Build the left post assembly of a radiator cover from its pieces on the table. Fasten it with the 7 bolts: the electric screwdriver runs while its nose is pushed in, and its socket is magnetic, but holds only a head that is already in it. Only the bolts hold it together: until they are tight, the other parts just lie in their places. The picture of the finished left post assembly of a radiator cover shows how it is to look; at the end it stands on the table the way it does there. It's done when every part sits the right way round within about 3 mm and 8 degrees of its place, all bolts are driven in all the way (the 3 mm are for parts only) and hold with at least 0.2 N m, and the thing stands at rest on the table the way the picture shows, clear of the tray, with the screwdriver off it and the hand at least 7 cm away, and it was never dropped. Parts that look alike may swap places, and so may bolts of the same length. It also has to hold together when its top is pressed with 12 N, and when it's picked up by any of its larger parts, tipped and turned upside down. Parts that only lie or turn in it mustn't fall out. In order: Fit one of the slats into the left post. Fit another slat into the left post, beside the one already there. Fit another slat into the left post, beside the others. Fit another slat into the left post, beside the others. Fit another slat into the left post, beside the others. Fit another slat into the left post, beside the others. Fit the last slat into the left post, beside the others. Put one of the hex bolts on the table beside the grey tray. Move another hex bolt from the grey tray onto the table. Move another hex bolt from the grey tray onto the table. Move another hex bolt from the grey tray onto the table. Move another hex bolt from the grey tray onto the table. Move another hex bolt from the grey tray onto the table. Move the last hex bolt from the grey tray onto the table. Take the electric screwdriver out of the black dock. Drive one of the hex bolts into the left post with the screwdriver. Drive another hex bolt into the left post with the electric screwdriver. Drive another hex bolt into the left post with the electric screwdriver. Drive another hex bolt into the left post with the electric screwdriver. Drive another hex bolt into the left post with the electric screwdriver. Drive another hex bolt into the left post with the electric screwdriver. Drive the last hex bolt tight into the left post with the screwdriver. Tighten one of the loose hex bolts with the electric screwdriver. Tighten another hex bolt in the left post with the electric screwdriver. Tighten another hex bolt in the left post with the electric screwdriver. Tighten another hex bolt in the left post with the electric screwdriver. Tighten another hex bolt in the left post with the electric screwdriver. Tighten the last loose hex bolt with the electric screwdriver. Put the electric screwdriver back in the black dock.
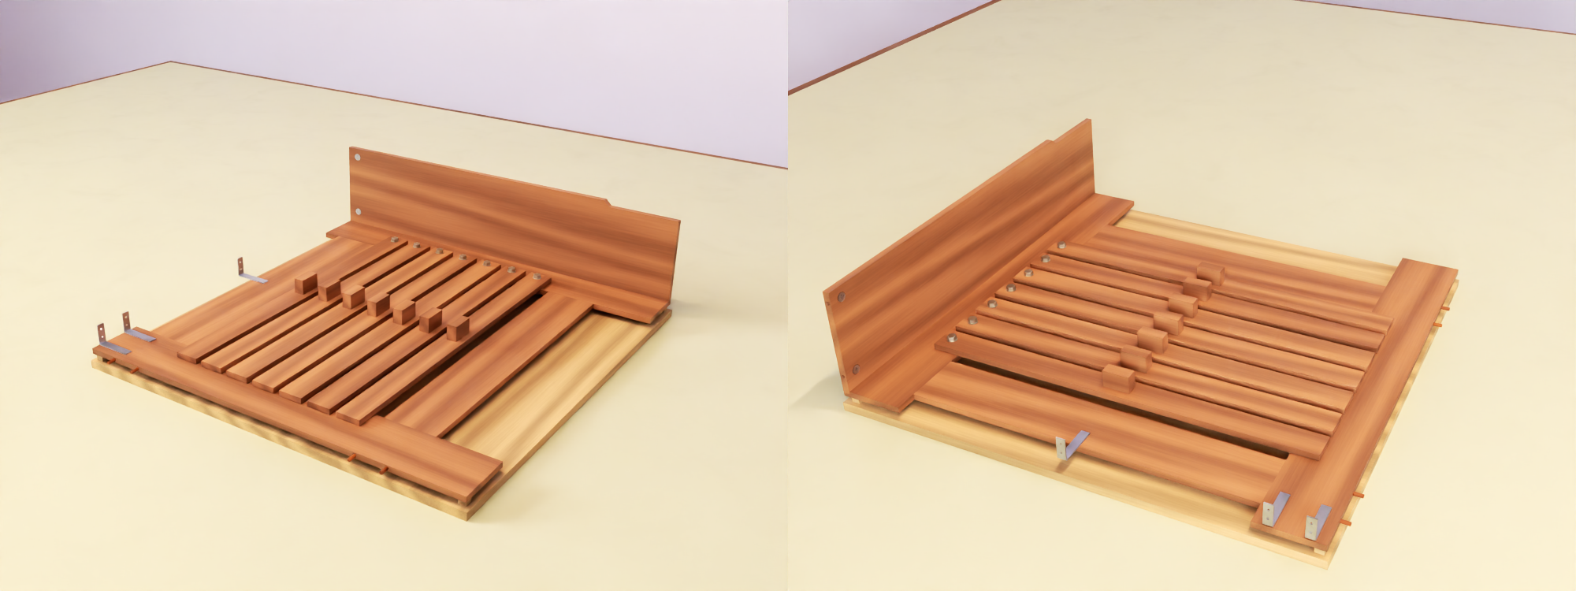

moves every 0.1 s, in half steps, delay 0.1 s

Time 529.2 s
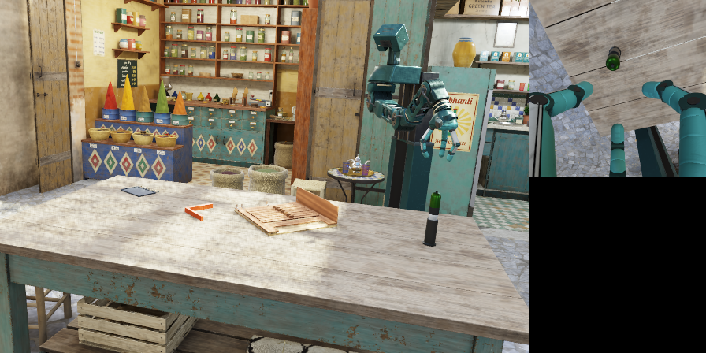C513 R660568651500600499452501588069t500457653i537521652m463522652e648547723

hold
hold
hold
hold
hold
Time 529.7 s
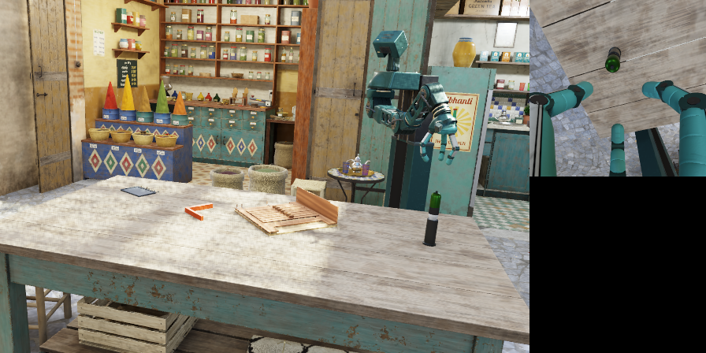C513 R660570651500600500452501588069t500457653i537521652m463522652e648548722

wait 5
R499504499
R498516496
R500530492500502500500
R499546486500504500500
R502556483500504500500
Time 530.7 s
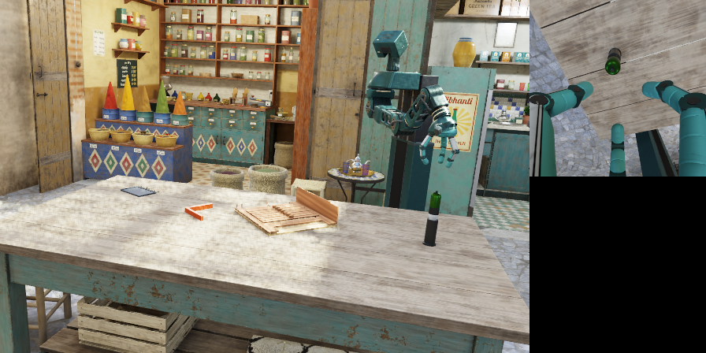C513 R660573650500600500453500588069t500457653i537521652m463522652e648549722

R503562481500504500500
R505562483500504500500
R502556489500504500500
R501550493
R500554497
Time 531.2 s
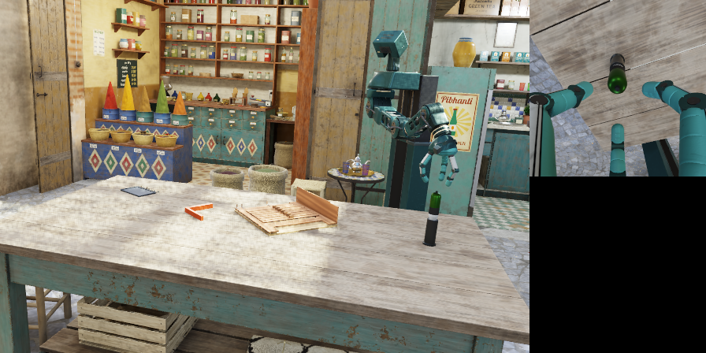C513 R661590645500600501457500590069t500457653i537521652m463522652e648554723

R500562500
R501564499
R501566499
R501566501
R501562501
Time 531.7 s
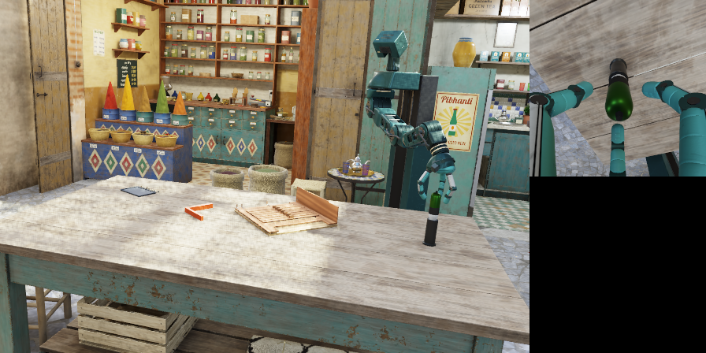C513 R661607645500600500457500590069t500457653i537521652m463522652e648563725

R501552501
R499542501
R497530500
R497518500
R500510500
